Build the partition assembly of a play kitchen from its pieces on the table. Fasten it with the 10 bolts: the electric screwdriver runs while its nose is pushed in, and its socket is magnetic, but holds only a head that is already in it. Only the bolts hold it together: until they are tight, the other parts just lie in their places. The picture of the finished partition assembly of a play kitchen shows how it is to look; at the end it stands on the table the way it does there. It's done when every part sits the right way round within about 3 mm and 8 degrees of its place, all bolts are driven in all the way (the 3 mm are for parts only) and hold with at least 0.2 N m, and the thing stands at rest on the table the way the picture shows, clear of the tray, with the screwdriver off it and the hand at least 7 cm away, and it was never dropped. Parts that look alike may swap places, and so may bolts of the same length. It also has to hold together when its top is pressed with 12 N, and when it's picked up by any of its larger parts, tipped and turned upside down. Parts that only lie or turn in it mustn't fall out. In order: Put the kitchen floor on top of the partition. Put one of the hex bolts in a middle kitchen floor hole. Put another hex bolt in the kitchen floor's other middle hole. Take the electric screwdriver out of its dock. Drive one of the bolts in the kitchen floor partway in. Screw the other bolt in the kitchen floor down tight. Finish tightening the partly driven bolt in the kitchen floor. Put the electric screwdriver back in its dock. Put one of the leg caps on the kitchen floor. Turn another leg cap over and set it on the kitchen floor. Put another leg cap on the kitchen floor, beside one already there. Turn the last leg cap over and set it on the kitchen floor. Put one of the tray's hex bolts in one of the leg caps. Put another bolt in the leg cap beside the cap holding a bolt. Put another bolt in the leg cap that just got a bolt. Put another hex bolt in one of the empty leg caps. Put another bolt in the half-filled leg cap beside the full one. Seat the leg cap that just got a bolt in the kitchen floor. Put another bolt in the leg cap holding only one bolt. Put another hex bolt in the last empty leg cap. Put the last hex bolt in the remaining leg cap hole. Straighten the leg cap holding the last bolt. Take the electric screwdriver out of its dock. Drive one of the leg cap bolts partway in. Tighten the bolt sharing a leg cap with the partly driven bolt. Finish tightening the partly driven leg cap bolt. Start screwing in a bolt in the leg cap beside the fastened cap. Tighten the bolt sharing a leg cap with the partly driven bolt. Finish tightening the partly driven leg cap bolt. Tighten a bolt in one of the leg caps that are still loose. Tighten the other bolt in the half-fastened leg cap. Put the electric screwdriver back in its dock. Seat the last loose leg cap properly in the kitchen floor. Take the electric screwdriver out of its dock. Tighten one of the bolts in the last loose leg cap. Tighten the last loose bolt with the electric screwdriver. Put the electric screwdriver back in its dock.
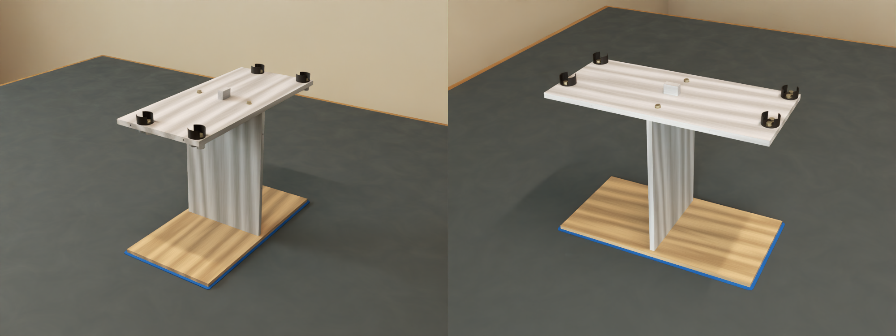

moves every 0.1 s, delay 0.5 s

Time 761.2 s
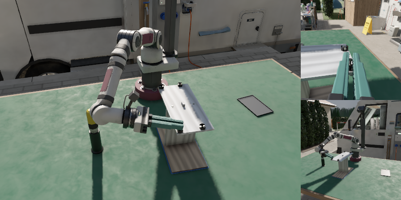C535 R526633401599515496495504400006

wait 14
R500501500
R500502500
R500502500
hold
hold
hold
hold
hold
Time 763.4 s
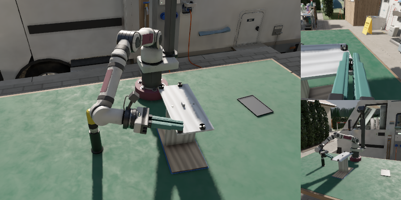C535 R526634401599515496495504400006

hold
hold
hold
hold
hold
hold
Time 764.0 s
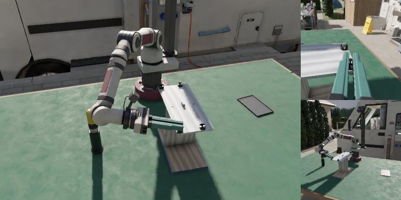C535 R526634401599515496495504400006

hold
hold
hold
hold
R500500500500500500514
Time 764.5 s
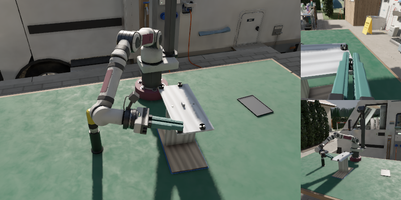C535 R526634401599515496495504400006

R500500500500500500504
hold
hold
hold
hold
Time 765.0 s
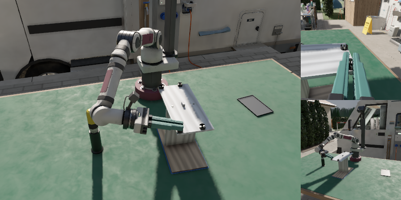C535 R526634401599515496495504400006

hold
hold
hold
hold
hold
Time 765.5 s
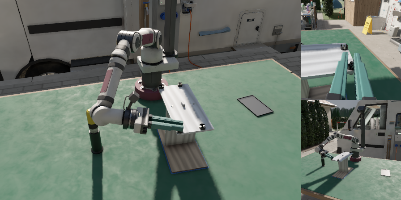C535 R526634401599515496495504400010

hold
hold
hold
hold
hold
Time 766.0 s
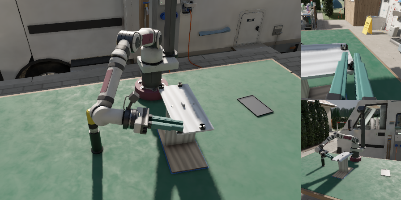C535 R526634401599515496495504400010

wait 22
R500499499
R499497499
R498494500
R497490500501500501519
R496487501503498503500
R494485501505496506500
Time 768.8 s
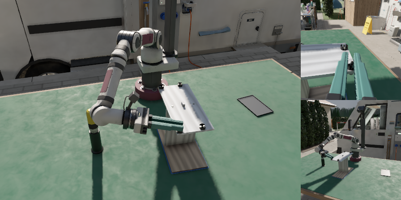C535 R526634401599515496495504400010

R494485501506495512500
R495487501506494517500
R496491500504496522500
R497495499501498525500
R498499499497501524500
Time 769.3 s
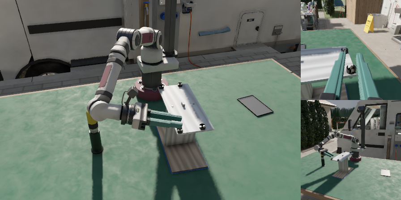C535 R524628401598520499498508400029

R499504499494503522500
R501510499493503517500
R503515500494502511500
R504516500496501506500
R505515500
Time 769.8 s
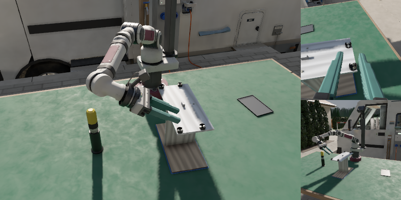C535 R522624401584553506499513401029

R504512500
R502509500
hold
hold
hold
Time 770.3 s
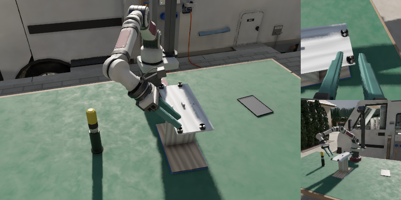C535 R523631401570571497494502400029

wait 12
R502503500500501501500
R504506500500503501500
R504508500500503500500
R502507500
R500505500
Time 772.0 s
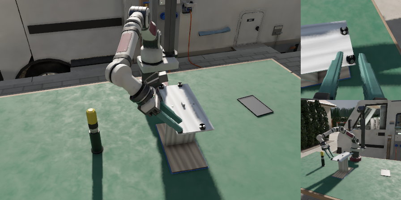C535 R523634401570571497494502400029

R500502500
hold
hold
hold
hold
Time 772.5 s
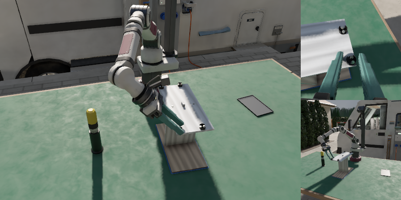C535 R525637401570571495490502400029

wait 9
R499500499
hold
hold
hold
hold
hold
hold
hold
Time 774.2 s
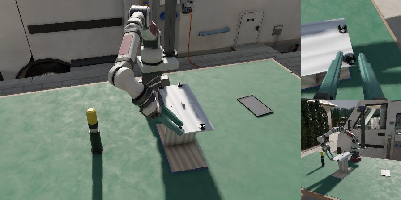C535 R525637400570571495491502400029

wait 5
R500500500500500500497
hold
hold
R500500500500500500497
hold
R500500500500500500497
hold
R500500500500500500497
hold
hold
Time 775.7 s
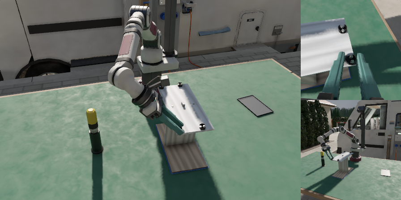C535 R525637400570571495491502400023

hold
hold
hold
hold
hold
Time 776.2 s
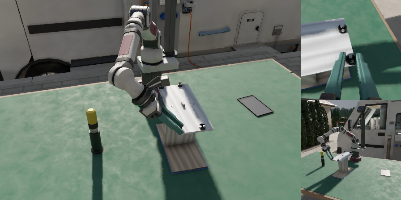C535 R525637400570571495491502400019

hold
hold
hold
hold
hold
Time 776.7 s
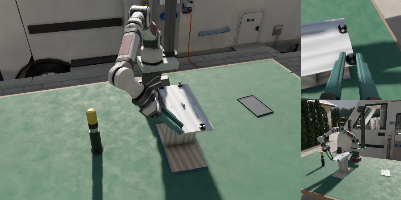C535 R525637400570571495491502400019

hold
hold
hold
hold
hold
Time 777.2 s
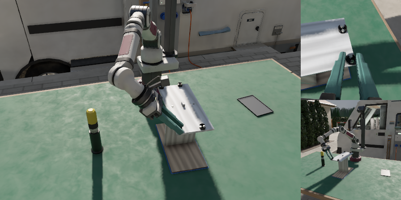C535 R525637400570571495491502400019

hold
hold
hold
hold
hold
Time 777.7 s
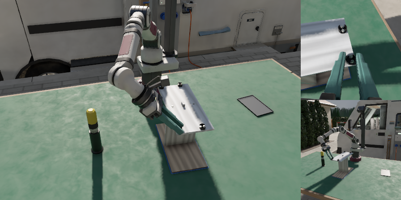C535 R525637400570571495491502400019

hold
hold
hold
hold
hold
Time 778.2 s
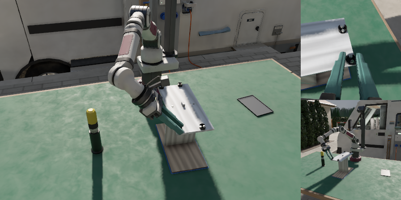C535 R525637400570571495491502400019

hold
hold
hold
hold
hold
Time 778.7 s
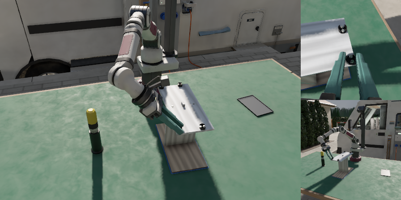C535 R525637400570571495491502400019

hold
hold
R500499501
R500498501
R500497500
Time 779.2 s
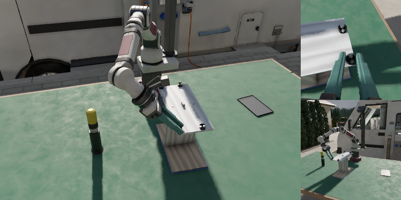C535 R525637400570571495491502400019

R500497500
R500498500
R500498500
R500498500
R500498500
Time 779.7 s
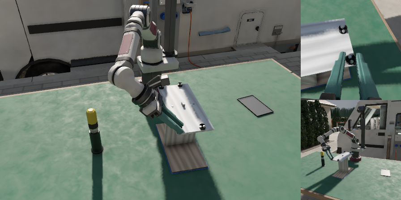C535 R525636400570571495490502400019

hold
hold
hold
hold
hold
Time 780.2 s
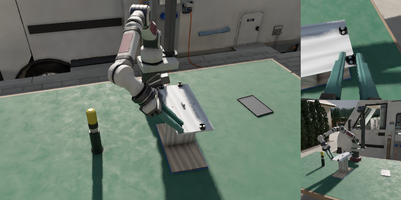C535 R525635401570571495491502400019

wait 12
R500501500501499499500
R499501500501498498500
hold
R500500501
hold
R500500500500499500500
hold
hold
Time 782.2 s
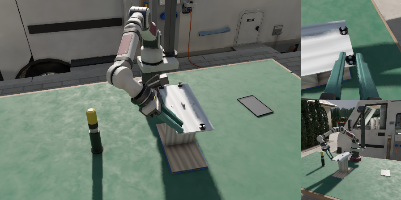C535 R524635401571570497492503400019

hold
hold
hold
hold
hold
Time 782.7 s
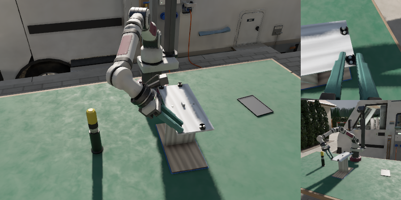C535 R524635401571570497493503400019

hold
hold
hold
hold
R500500500499500501500
R501500500498500502500
R501500501498499502500
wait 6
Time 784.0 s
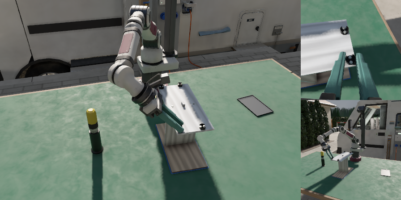C535 R525635401570572496494501400019

hold
hold
hold
hold
hold
hold
R500499499
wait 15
R500502500
R500504500
R500505500
R500505500
hold
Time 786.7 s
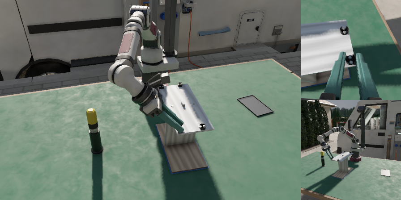C535 R525635401570572496494501400019

hold
hold
hold
hold
hold
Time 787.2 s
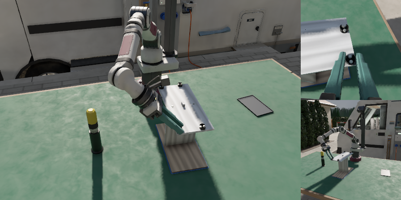C535 R525637401570572496494501400019

hold
hold
hold
hold
hold
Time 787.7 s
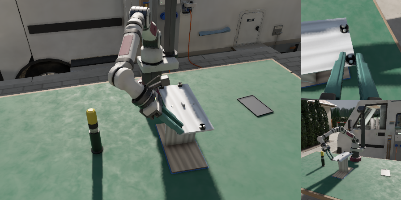C535 R525637401570572496494501400019

hold
hold
hold
R500501500500500501509
hold
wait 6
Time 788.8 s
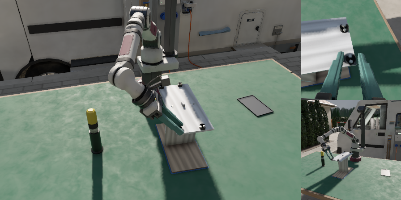C535 R525637401569572496494501400028

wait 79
R500499500
R500497500
R498493500
R496489500499498501500
R494487502497494504522
R493486504495489507500
R489488508493482510500
R485493511492476513500
R481496513491472515500
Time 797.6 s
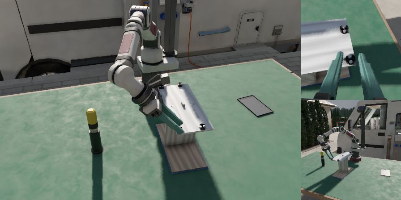C535 R524635401569572496494500400028

R477498515492469515500
R475500515493467515500
R474502514495466514500
R474503513497465513500
R473505513499464513500
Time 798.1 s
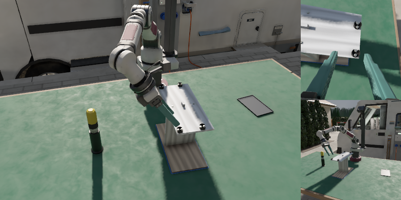C535 R517629405552585507532489406050

R472506512501464512500
R471506511503465511500
R471506510505465511500
R472506510507464511500
R472506509509465511500
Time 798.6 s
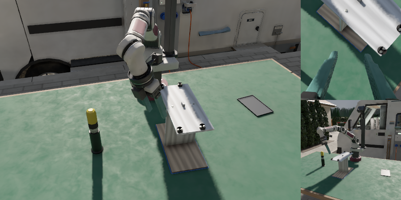C535 R503630412520596521583495444050

R473507508511465510500
R473507507513466510500
R473506506514467510500
R473506505516468510500
R474506505518469511500
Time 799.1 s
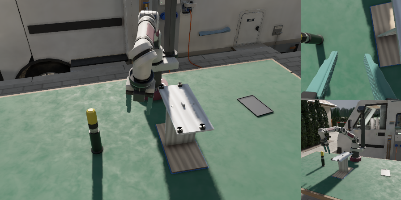C535 R488633417484594531599515506050

R475506505519470511500
R475506504520472511500
R475507504520475510500
R476510506517480509500
R477512508513486507500
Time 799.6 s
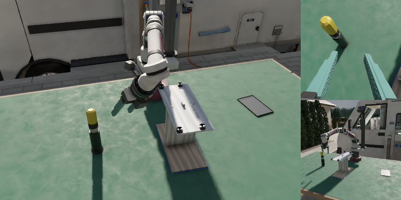C535 R473636421448578534573520565050

R479513508508491504500
R483511506504495502500
R488508504
R493506503
hold
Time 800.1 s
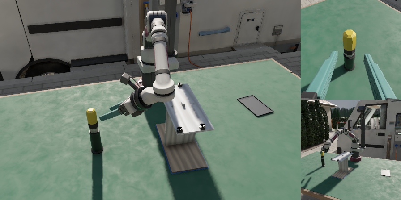C535 R461640423424558530540505591050

hold
hold
hold
hold
hold
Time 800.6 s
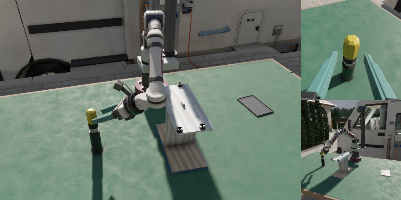C535 R454644426421554528534501594050

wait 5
R499500500
R496502501
R491505503
R486509505
R483511506
R484511505
R487509504
R491506503
R495503502
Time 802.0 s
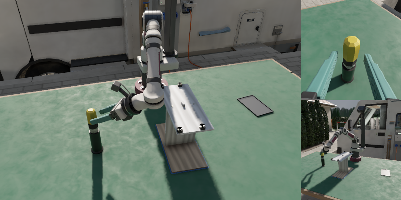C535 R450646427421554528534501594050

R498501501
hold
hold
R500500500500500500460
R500500500500500500460
